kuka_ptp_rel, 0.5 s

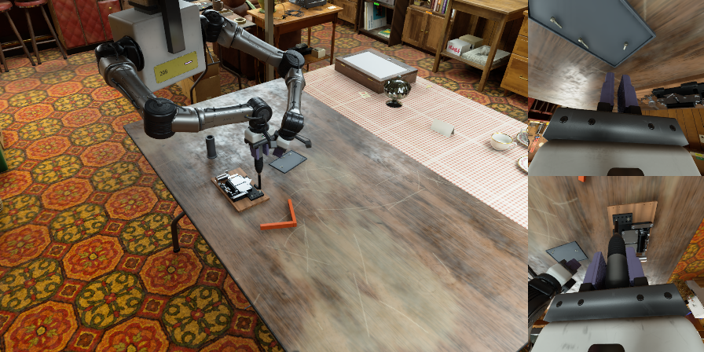R joints 80 16 -93 84 82 -83 -101, 546 -17 218, -1 0 -100, -17 -99 0, 32. L joints 59 37 -86 88 85 -82 -105, 461 181 77, -34 -10 -94, 41 -91 -5, 10. Torso joints 725. Base. Camera 1413 -909 1083, -54 57 -62, 74 68 -2

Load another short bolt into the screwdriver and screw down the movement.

R: PTP_REL {A1 0.08, A2 0.02, A3 0.04, A4 0.06, A5 0.07, A6 -0.08, A7 0.03}
R: GRIP(0.0)
L: PTP_REL {A1 0.63, A2 -1.95, A3 -4.83, A4 -1.13, A5 -5.23, A6 1.45, A7 -20.39}
SET_torso({t1 -1.0})
